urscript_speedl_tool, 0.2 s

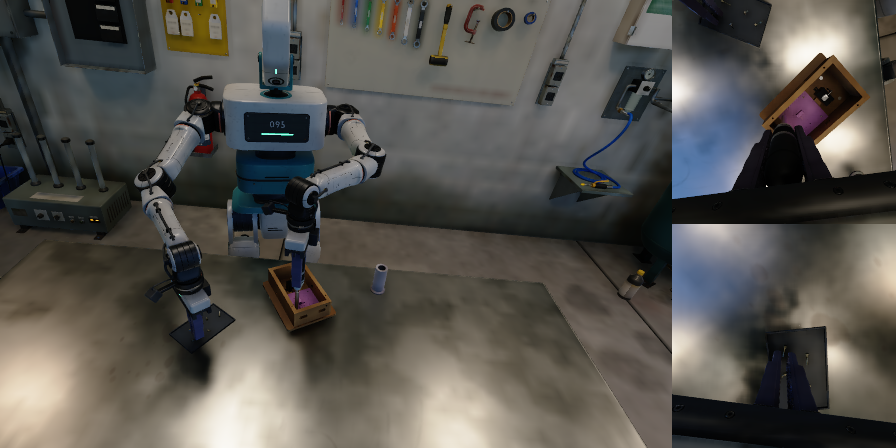R -294 825 666, 0 100 0, -64 0 77, 9. L -38 683 750, 0 100 0, 13 0 99, 34. Base. Camera 855, 5 56 83, 100 -9 0

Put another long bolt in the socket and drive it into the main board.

speedl(in_tool([0.000, 0.000, 0.000, 0.00, 0.00, 0.00]), a=5) # right
rq_move(236) # right
speedl(in_tool([0.000, 0.000, 0.017, 0.00, 0.00, 0.00]), a=5) # left
rq_move(207) # left
set_base([0.000, 0.000, 0.00])
